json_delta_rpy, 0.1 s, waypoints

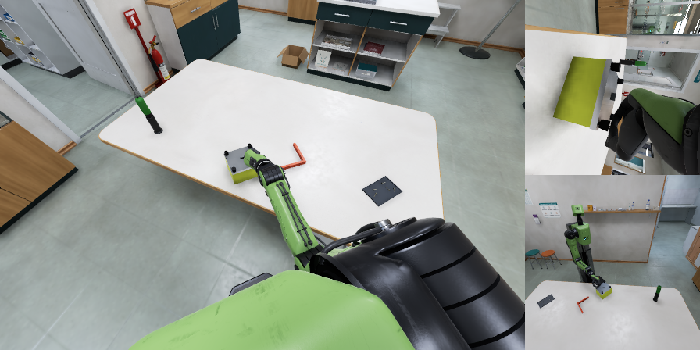R 605 -211 876, 62 -58 -53, 68 73 0, 0, tips 18 41 105, 19 54 107, 6 44 69, -10 41 61. Base. Head -22 56. Camera 116 -27 1505, 52 -21 -83, -38 -93 0

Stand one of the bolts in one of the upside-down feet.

{"arm": {"position": {"x": -0.4, "y": 1.4, "z": 1.7}, "rotation": {"roll": -3.3, "pitch": -4.0, "yaw": 1.8}, "thumb": {"thumb_x": 0.1, "thumb_y": 1.0, "thumb_z": -0.5}, "index": {"index_x": 0.1, "index_y": -1.1, "index_z": -0.5}, "middle": {"middle_x": -0.1, "middle_y": 0.2, "middle_z": -0.7}, "ring": {"ring_x": 0.0, "ring_y": 0.0, "ring_z": -0.6}}, "head": {"pan": 0.0, "tilt": -0.2}}
